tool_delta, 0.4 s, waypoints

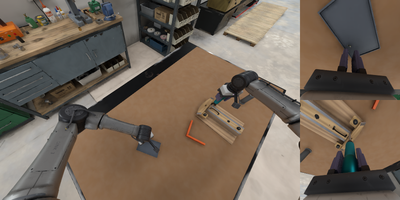R 448 538 328, 0 100 3, -100 0 0, 34. L -30 722 114, 0 100 0, -85 0 -53, 14. Base. Head 0 60. Camera 764, 0 87 50, 100 0 0

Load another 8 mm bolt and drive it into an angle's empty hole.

R500500504499500500466 L500500500 B500500499
